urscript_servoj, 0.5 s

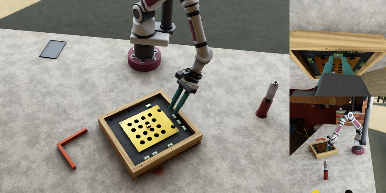R joints -45 38 110 -68 50 -53, 373 177 84, 41 -37 -83, 76 64 9, 22. Camera 1135 169 966, -67 -10 -73, -15 99 0
servoj([-0.7789, 0.6622, 1.9237, -1.1790, 0.8768, -0.9299])
rq_move(185)

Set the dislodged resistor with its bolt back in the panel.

servoj([-0.8865, 0.6779, 1.9033, -1.3404, 1.0672, -0.9309])
rq_move(200)
